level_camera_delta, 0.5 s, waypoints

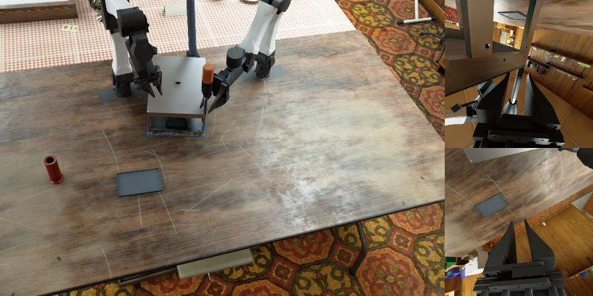R -116 1035 1044, 35 87 -36, 94 -31 15, 22. L 48 1169 1119, -57 11 -82, 82 1 -57, 34. Camera 2071, 7 78 63, 100 -9 0

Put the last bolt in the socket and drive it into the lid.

R521479525481469515500 L500500500500500500499
